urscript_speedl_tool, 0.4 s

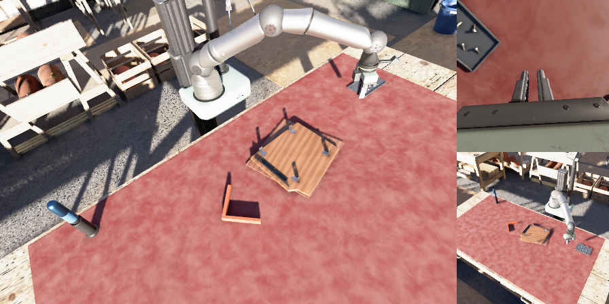R 448 734 839, 5 100 -1, -4 -1 -100, 13. Base. Camera 808, -11 77 62, 99 15 0

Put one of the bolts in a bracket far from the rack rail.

speedl(in_tool([0.108, -0.174, 0.010, 0.00, 0.03, 0.46]), a=5)
rq_move(232)
set_base([0.000, 0.000, 0.000])
